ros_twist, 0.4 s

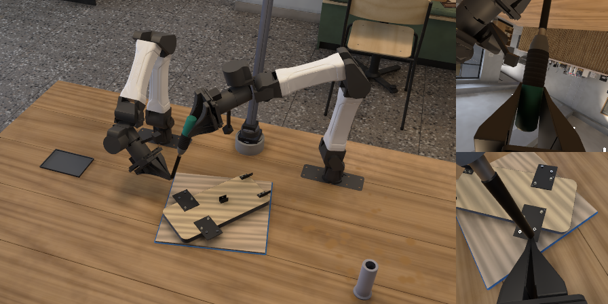R 323 -158 93, 25 70 -67, 96 -25 9, 0. L 296 -96 259, 67 -70 -25, 71 70 -8, 30. Camera 1355 363 1150, -73 -24 -64, -32 95 1

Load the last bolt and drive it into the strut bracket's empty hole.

right_twist: {linear: {x: 0.000, y: -0.001, z: 0.001}, angular: {x: -0.06, y: 0.12, z: 0.37}}
right_gripper: {position: 0.000}
left_twist: {linear: {x: -0.001, y: 0.000, z: 0.000}, angular: {x: 0.07, y: -0.09, z: -0.38}}
left_gripper: {position: 0.020}
